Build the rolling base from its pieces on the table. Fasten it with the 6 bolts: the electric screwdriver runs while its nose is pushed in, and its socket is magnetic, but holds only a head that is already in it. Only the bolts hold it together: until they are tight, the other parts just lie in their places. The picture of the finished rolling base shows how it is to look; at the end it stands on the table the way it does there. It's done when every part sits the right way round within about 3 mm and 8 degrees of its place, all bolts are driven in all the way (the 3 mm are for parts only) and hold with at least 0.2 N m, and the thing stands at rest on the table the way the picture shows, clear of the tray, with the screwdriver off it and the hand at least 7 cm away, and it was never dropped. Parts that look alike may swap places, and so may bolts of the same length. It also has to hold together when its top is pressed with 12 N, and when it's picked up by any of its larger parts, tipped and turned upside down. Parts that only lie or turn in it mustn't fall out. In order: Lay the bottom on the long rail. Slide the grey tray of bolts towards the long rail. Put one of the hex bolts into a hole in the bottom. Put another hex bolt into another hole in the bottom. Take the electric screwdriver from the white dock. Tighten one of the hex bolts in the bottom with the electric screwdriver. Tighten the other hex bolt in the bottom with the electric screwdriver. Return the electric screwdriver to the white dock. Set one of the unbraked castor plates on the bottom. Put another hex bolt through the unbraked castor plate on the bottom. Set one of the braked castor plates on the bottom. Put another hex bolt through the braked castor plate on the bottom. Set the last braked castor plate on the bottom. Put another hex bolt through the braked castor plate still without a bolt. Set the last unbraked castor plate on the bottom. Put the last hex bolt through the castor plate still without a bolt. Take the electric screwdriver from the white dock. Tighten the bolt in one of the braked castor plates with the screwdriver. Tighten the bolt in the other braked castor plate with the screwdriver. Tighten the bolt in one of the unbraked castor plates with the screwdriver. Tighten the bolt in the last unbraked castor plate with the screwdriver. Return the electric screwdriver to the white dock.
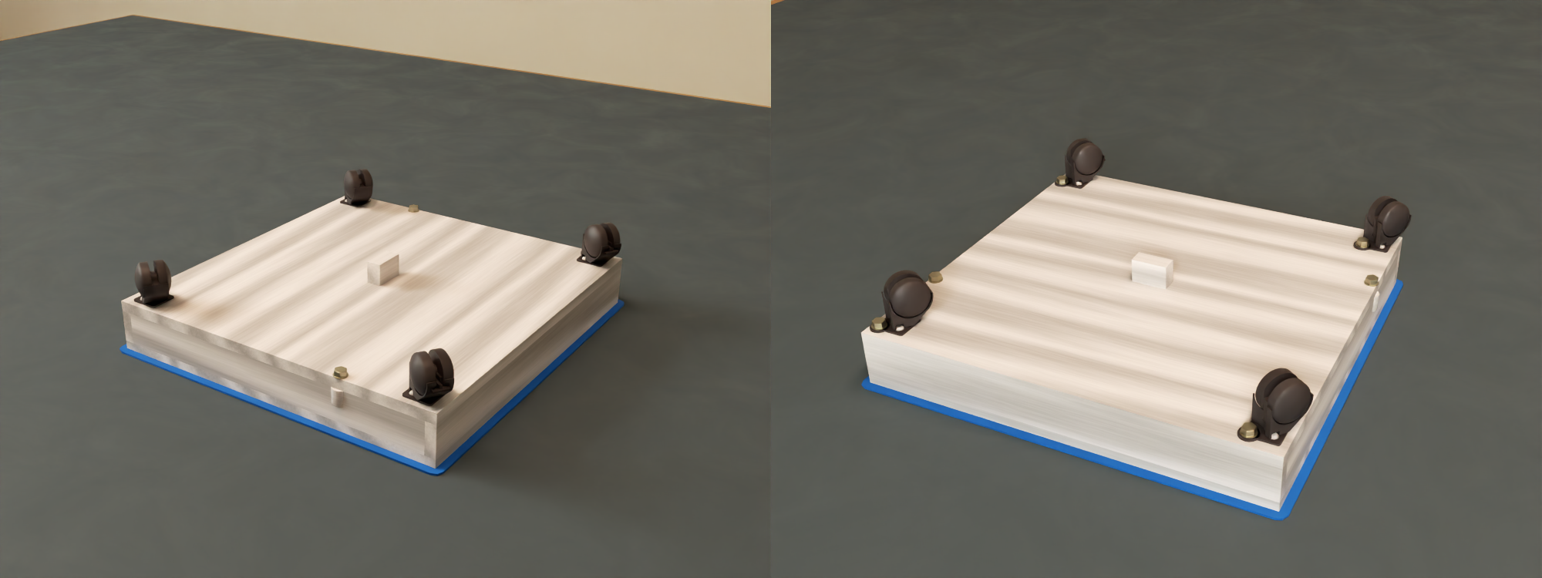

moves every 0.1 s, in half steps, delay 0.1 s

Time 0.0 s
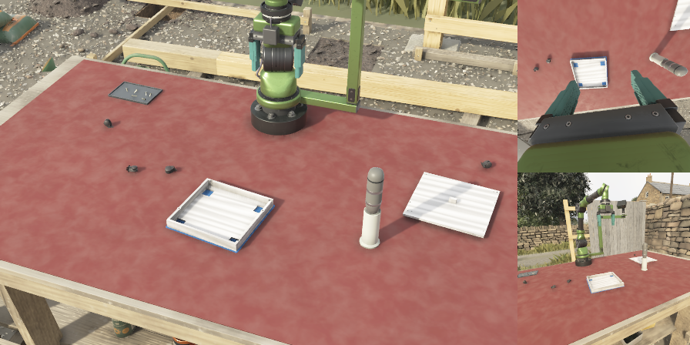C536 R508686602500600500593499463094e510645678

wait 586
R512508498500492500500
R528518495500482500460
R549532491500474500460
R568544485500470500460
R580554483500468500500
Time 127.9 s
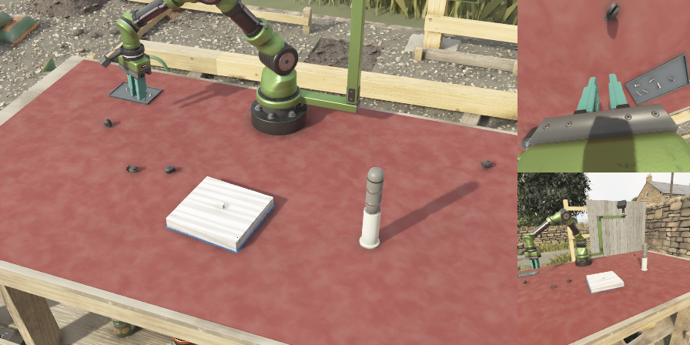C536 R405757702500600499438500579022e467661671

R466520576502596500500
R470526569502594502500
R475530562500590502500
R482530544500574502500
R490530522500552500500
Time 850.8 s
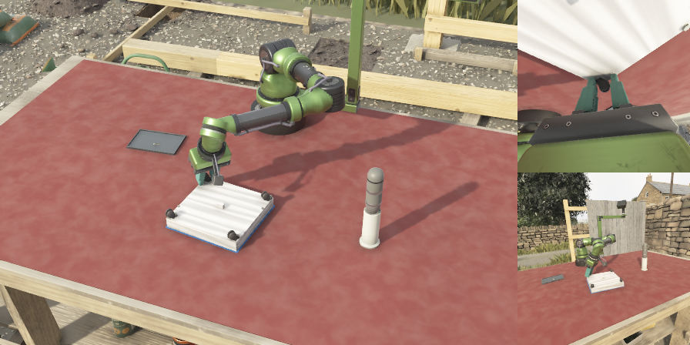C536 R462767608483591537409500458026e541713621

hold
hold
hold
hold
hold
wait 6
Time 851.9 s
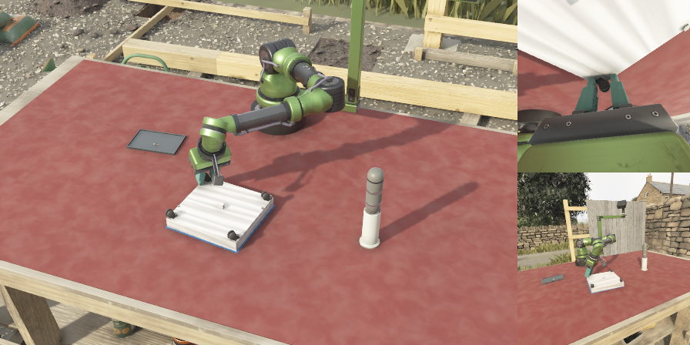C536 R462767608483591537409500458026e541713621

hold
hold
hold
hold
hold
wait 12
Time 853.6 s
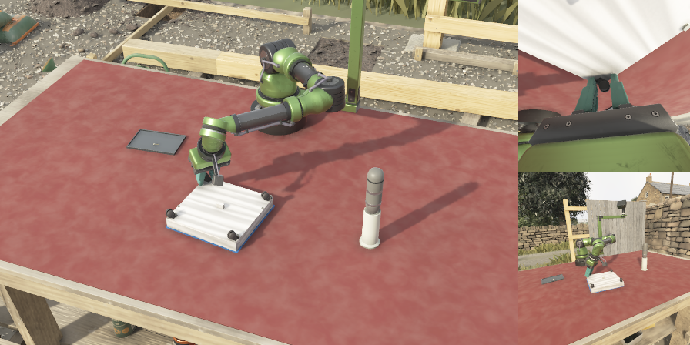C536 R462767608483591537409500458026e541713621

hold
hold
hold
hold
hold
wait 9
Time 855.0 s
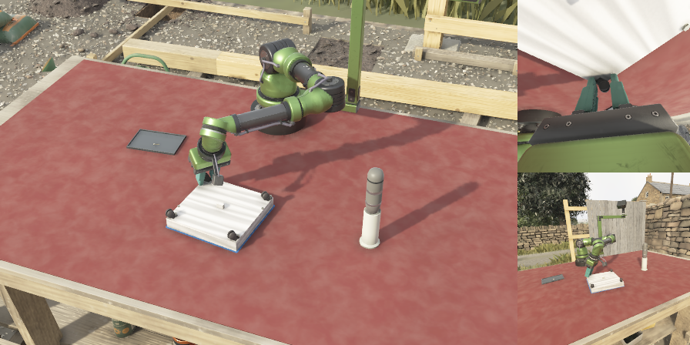C536 R462767608483591537409500458026e541713621

hold
hold
hold
hold
hold
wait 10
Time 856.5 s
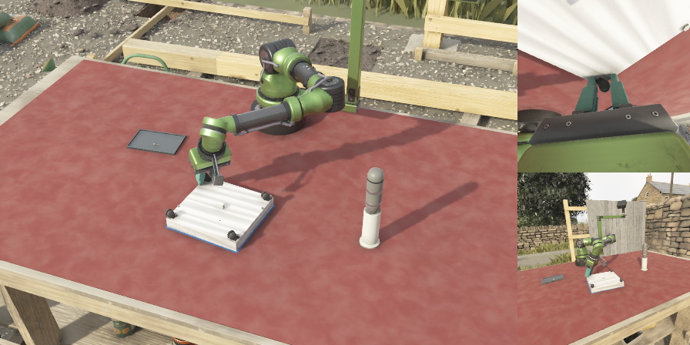C536 R462767608483591537409500458026e541713621

hold
hold
hold
hold
hold
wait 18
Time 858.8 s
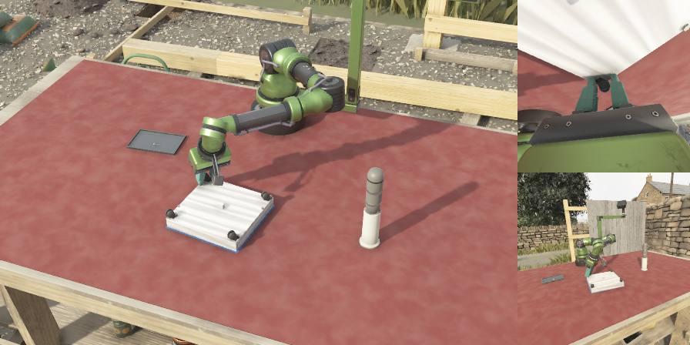C536 R462767608483591537409500458026e541713621

hold
hold
hold
hold
hold
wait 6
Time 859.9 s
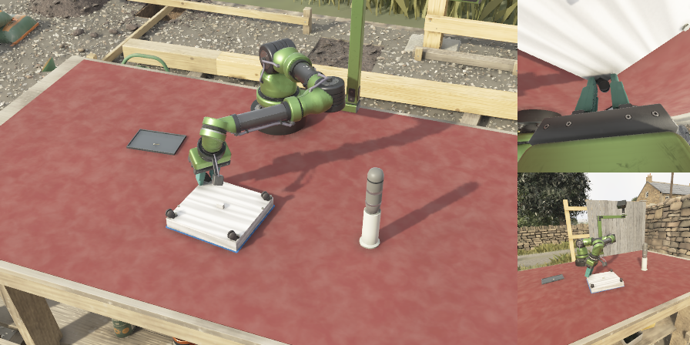C536 R462767608483591537409500458026e541713621

hold
hold
hold
hold
hold
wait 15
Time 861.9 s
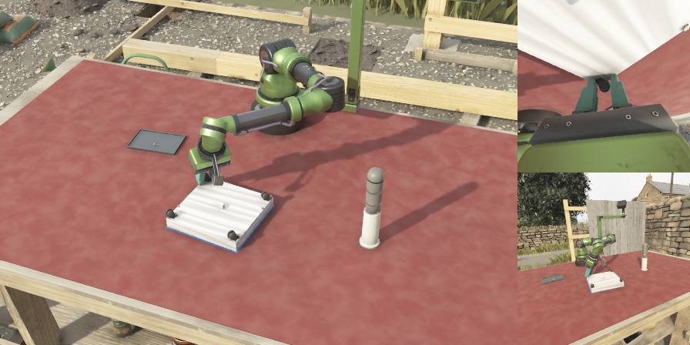C536 R462767608483591537409500458026e541713621

hold
hold
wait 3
R500500500
R500494500
R502484498500500500505
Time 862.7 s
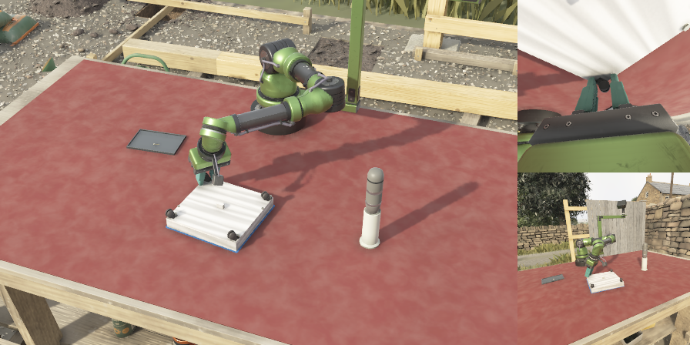C536 R462767608483591537409500458026e541713621

R503468493498498498500
R501458496493492495500
R483458516477478486500
R462466538463464478497
R449482551462460473500e446404514
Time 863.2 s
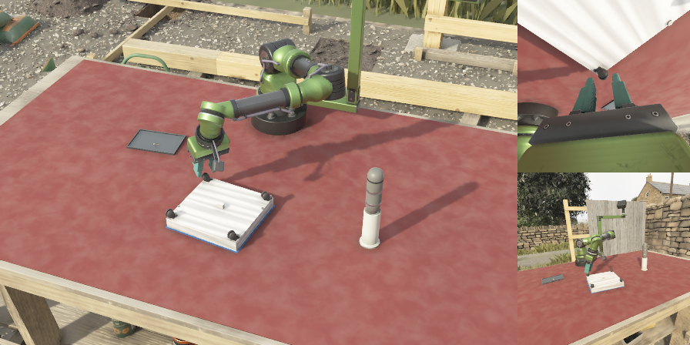C536 R460759609485595528413500451031e541703623

R445496555466460470500
R444504560468462470500
R445506561472462469500
R442506560475462466500e351444532
R442504560477462466500
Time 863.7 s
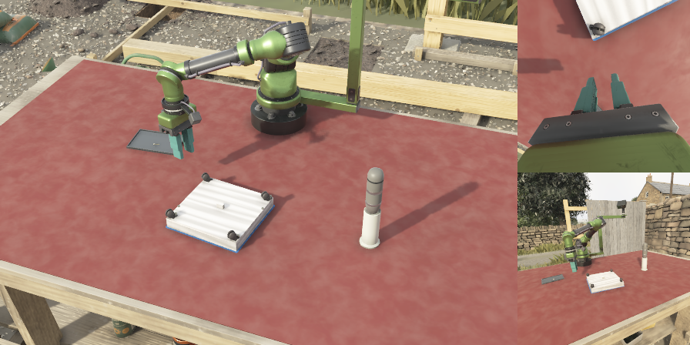C536 R445757625509599493437500422028e514677629

R443506562479464465500
R441508562481464463500
R441508562484464460500
R443510564488462458500
R447514565491460455500
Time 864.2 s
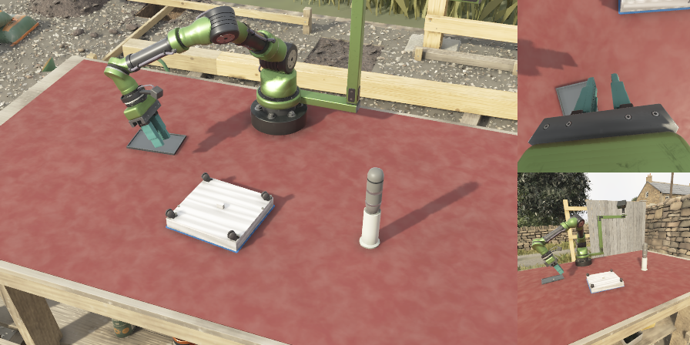C536 R429759642547587484469500405028e472676643

R451514562494462456500
R463518554497468462500
R478522543498472468500
R493522528500480478500
R503520518501488485500
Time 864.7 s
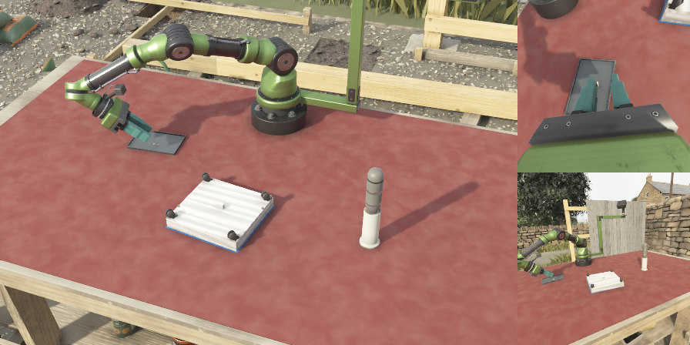C536 R418764657579561502503499400028e443697662

R505512507
R502504502
hold
hold
hold
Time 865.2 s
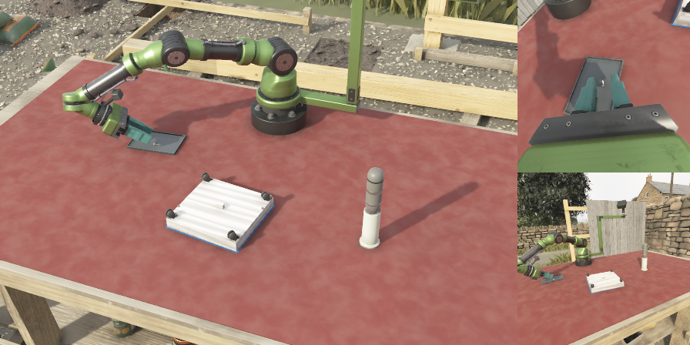C536 R419766659583556506508500400028e441701665

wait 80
R502504502500498498485
R507514503501494494500
R511520504502494491500
R513520506500494492500
R511518506501494494500
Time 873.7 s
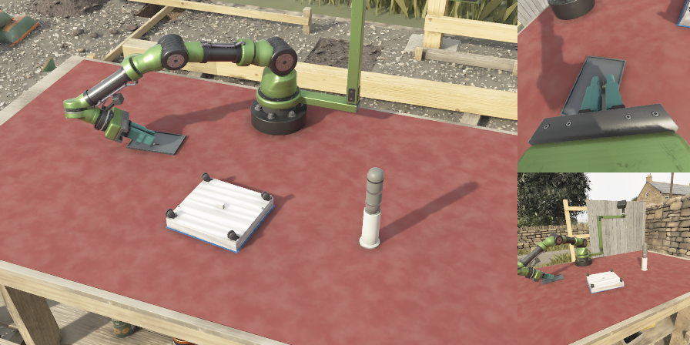C536 R421770660585552510512500401013e440704665

R509514504501496496500
R507510503501498496500
hold
hold
R500502500500500500487
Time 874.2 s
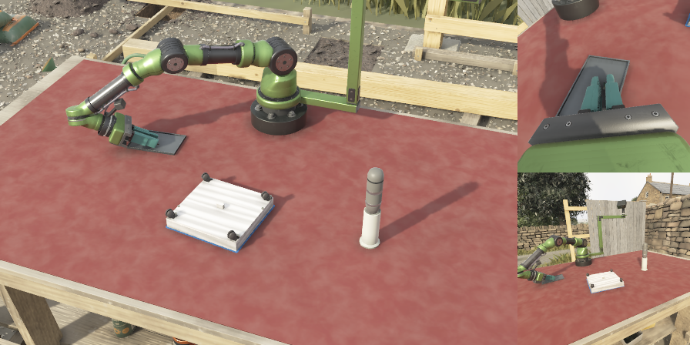C536 R422772661587548513515500401013e440706665

hold
hold
hold
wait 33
R500496500
R500488500
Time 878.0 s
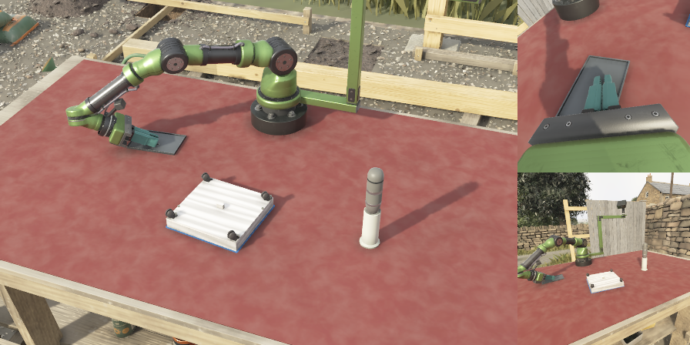C536 R422772661587548513515500401006e440706665

R506470491498496511500e518450488
R519452480496492523500
R532454463493490536500
R545470449490490543500
R555482439489488547500
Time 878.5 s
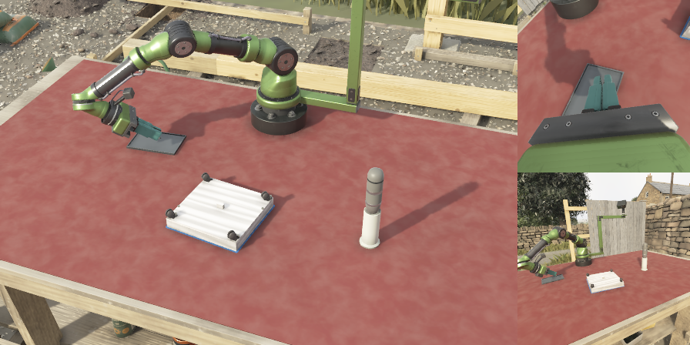C536 R427764656577562515520500402006e449689658

R561488433487488549500
R561492433487488547500
R561494433485488548500
R562494431483486548500
R564494429483486548500
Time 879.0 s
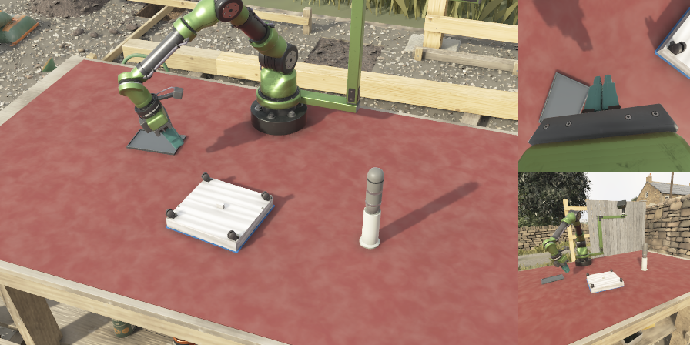C536 R443760638539591512530499405006e480662653

R564494429482488546500
R562494431480488547500
R559500434477486549500
R557510434475486550500
R543520447477488541500
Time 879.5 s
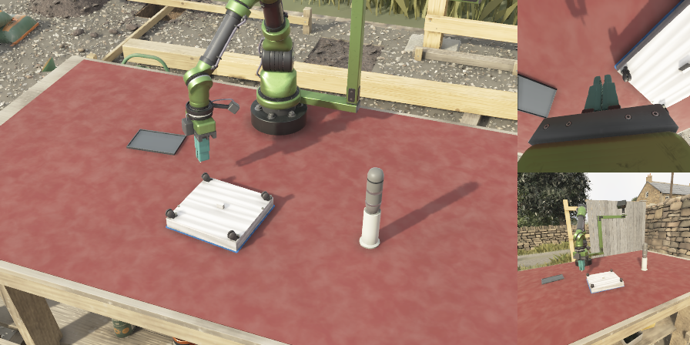C536 R461759619493600496543500410006e505650663

R523526471484492525500
R508522488490496514500
R503510495
hold
hold
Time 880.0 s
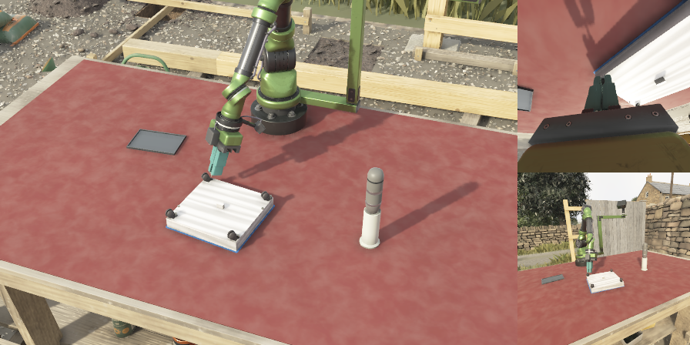C536 R467764611471594483549499413006e514651661

hold
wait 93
R498504500
R498510500
R498510500
R498508500
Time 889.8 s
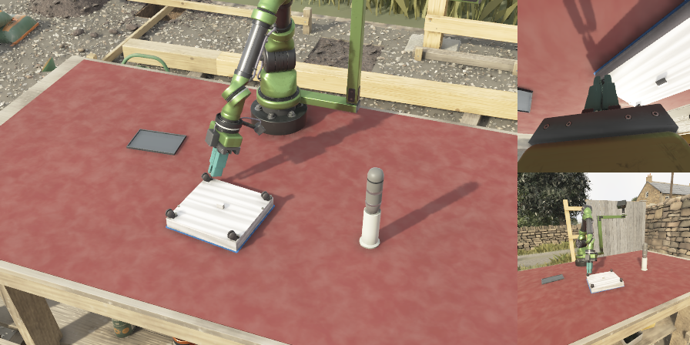C536 R467766611472594483548499413006e513651660

R498506500
R500504502
R500504502
R500504500
hold
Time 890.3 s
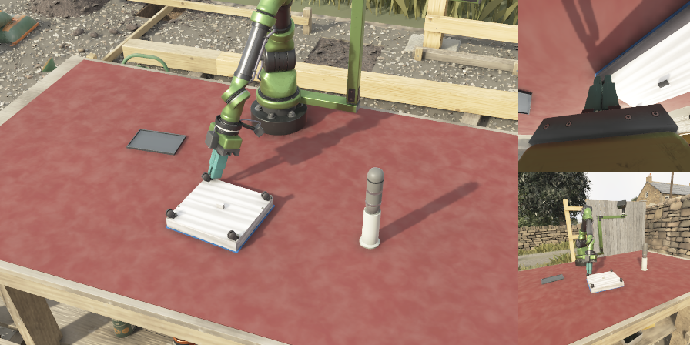C536 R466767611472594483549499413006e513651659

hold
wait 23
R500502500
R500504500
R500504500
R500504500
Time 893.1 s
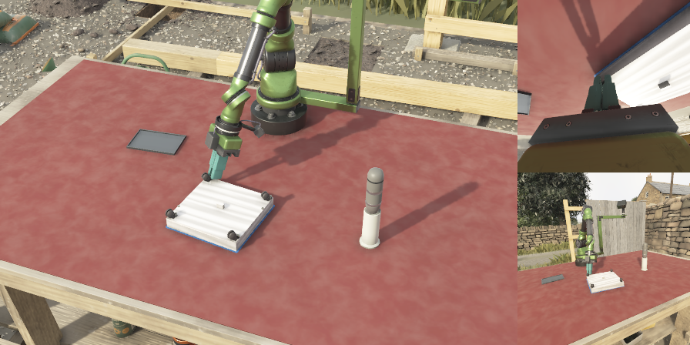C536 R466768611472594483549499413006e513652658

hold
R500500502500500500514
R500500500500500500508
R500500500
hold
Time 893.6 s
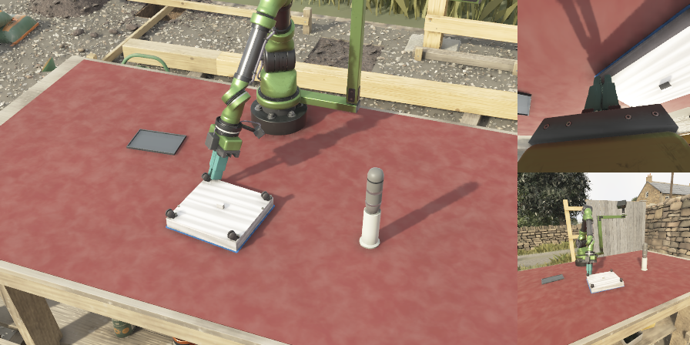C536 R466768611472594483548499413006e513652658

hold
hold
hold
hold
hold
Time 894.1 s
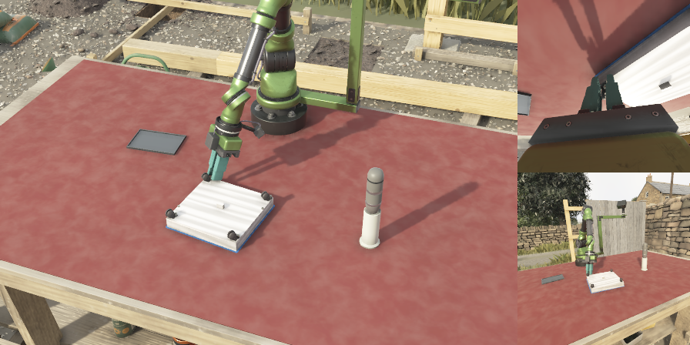C536 R466768611472594483548499413014e513652658

hold
hold
hold
hold
hold
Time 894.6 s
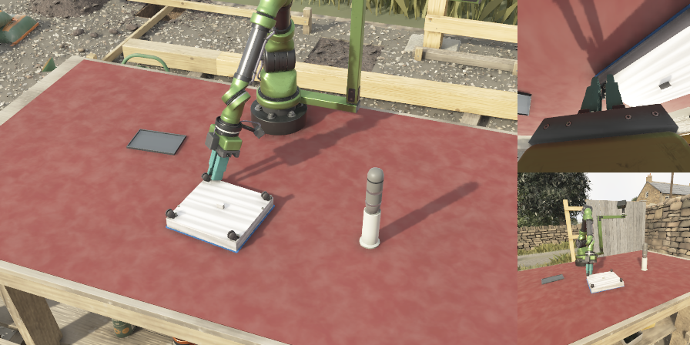C536 R466768611472594483548499413014e513652658

hold
hold
hold
hold
hold
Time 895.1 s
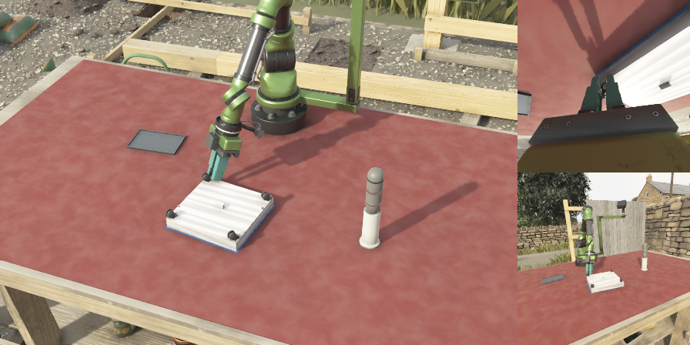C536 R466768611472594483548499413014e513652658

hold
hold
hold
hold
hold
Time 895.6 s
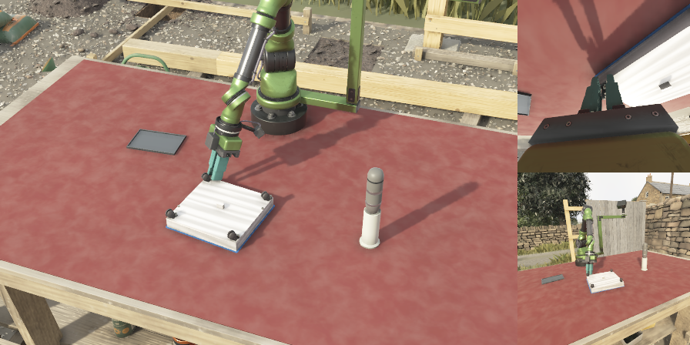C536 R466768611472594483548499413014e513652658

hold
hold
hold
hold
hold
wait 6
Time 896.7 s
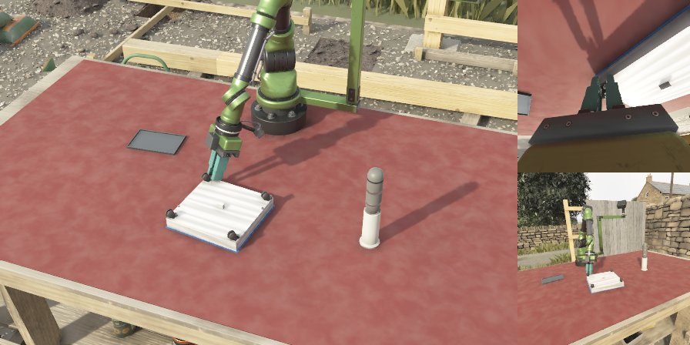C536 R466768611472594483548499413014e513652658

hold
hold
hold
hold
hold
hold
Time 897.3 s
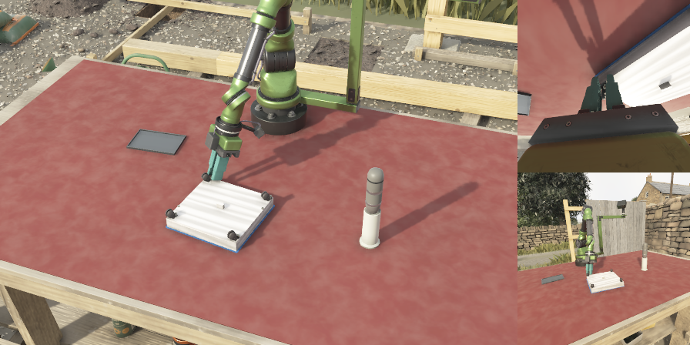C536 R466768611472594483548499413014e513652658

hold
hold
hold
hold
hold
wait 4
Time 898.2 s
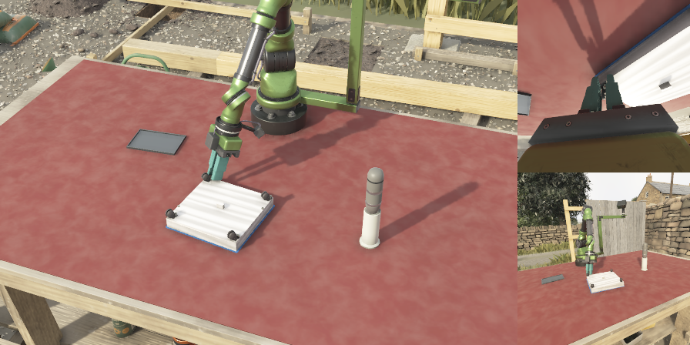C536 R466768611472594483548499413014e513652658

hold
hold
hold
hold
hold
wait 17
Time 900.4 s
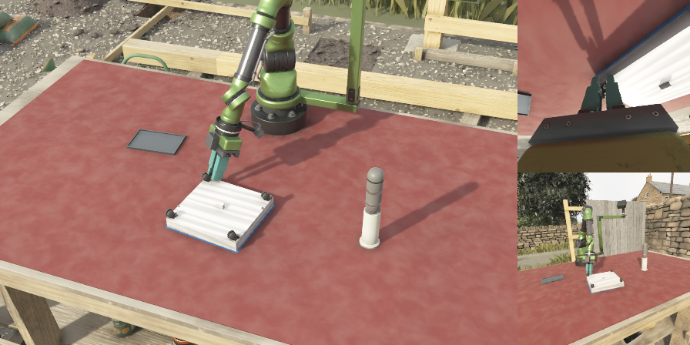C536 R466768611472594483548499413014e513652658

hold
hold
hold
hold
hold
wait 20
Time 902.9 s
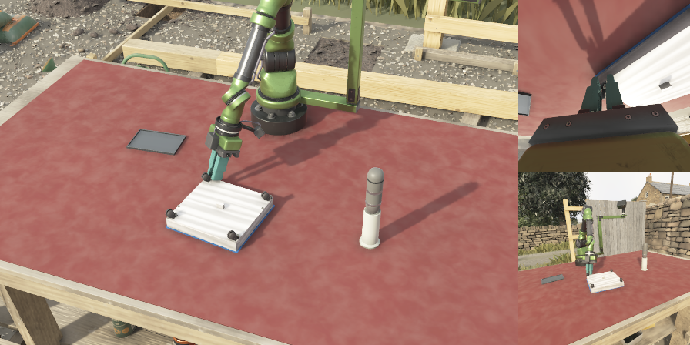C536 R466768611472594483548499413014e513652658

hold
hold
hold
hold
R502494502
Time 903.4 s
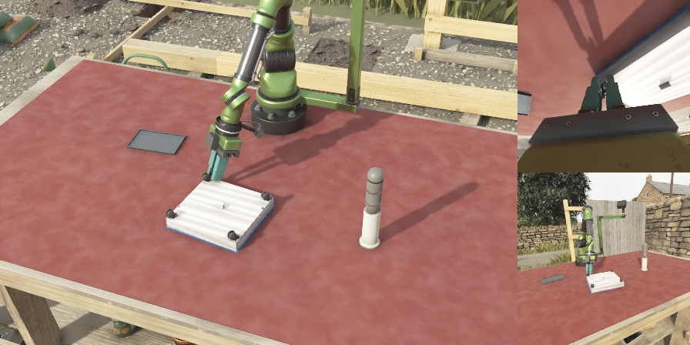C536 R466768611472594483548499413014e513652658

R507484503500500500540
R520464500502494500540
R537444493502486498540
R553436478502480498540
R566438463504474497530
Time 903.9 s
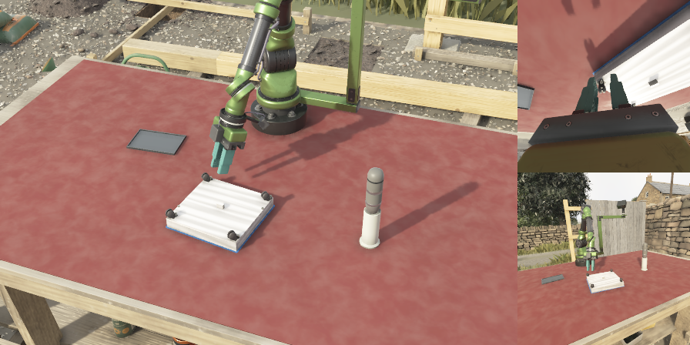C536 R471760611473595482553499415032e514648666

R575444453504472497500
R576448449503474495500
R575450447503474495500
R577452445504474497500
R577454445504474497500
